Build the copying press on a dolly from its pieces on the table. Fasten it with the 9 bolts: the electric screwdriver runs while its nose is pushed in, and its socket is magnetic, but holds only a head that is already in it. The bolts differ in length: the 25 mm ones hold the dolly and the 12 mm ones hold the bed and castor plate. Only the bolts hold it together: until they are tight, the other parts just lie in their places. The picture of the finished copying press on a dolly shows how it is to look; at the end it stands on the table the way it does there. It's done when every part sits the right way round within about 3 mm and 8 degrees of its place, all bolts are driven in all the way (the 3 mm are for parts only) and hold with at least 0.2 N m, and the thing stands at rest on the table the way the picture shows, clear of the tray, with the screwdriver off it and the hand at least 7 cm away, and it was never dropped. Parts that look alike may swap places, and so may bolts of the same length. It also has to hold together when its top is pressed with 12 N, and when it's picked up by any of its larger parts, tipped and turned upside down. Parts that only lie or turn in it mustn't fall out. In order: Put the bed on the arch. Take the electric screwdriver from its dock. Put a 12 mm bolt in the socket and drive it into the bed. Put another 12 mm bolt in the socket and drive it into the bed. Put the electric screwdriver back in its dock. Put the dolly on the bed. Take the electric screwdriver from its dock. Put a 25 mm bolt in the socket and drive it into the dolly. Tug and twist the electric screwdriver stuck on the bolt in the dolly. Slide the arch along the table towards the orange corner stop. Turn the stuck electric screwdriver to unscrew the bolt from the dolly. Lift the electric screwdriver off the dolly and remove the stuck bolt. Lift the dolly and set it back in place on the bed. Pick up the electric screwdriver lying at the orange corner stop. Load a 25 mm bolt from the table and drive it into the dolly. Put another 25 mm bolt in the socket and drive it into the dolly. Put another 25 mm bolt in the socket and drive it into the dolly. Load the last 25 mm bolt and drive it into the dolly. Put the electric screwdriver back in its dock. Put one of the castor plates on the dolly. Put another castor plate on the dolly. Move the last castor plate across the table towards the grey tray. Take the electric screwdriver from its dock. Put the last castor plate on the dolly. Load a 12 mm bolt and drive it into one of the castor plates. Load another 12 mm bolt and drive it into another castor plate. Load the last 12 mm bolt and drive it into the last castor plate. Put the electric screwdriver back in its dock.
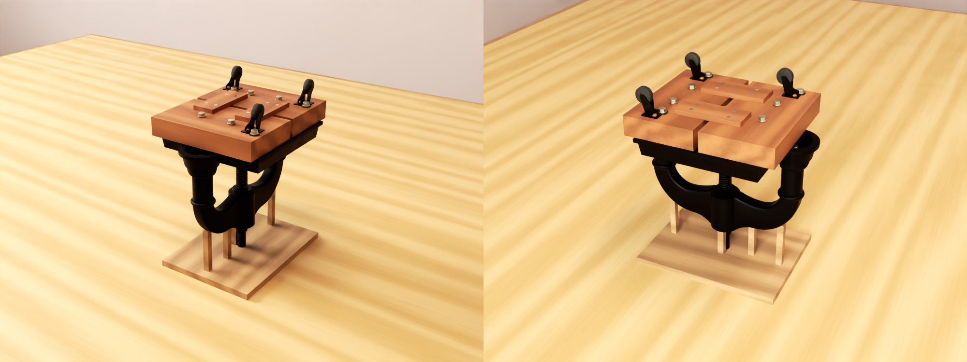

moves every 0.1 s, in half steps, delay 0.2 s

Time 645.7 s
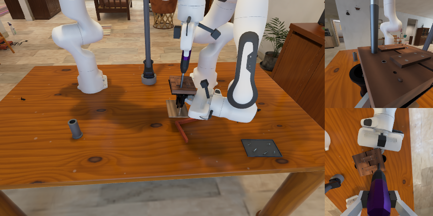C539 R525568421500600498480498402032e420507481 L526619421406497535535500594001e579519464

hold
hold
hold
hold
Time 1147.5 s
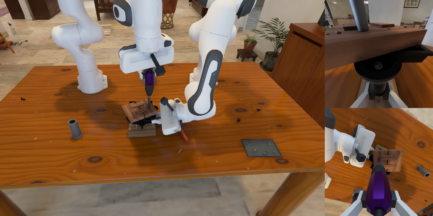C539 R488587411496600507413500452032e408501489 L490647415402519494493499600012e563526458

R503498494
hold
hold
hold
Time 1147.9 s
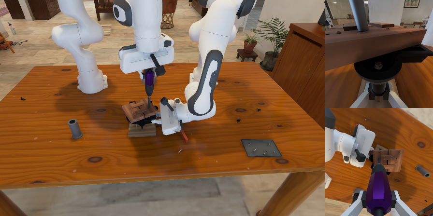C539 R488587411496600507412500452032e408501489 L490647415402519494493499600012e563526458

hold
hold
hold
hold
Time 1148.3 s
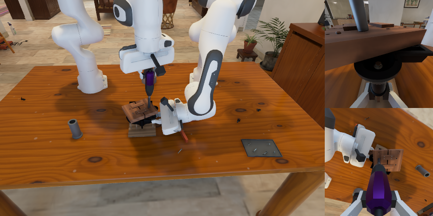C539 R488587411496600507412500452032e408501488 L490647415402520494493499600012e563526458

hold
hold
hold
hold
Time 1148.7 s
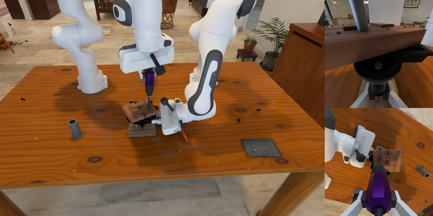C539 R488587411496600506413500452032e408501489 L490647415402520494493499600012e563526458

hold
R501500496497500497520
R503502497497500497500
hold
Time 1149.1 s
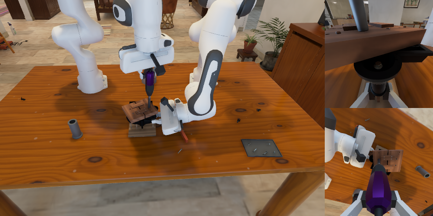C539 R488587411497600506412500452032e408501489 L490647415402519494493499600012e563527457

hold
hold
hold
hold
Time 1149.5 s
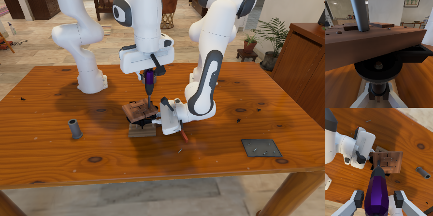C539 R488587410498600505412500452051e408501489 L490647416402520493493500600012e563527457

hold
R500498500
R500492500
R500486500
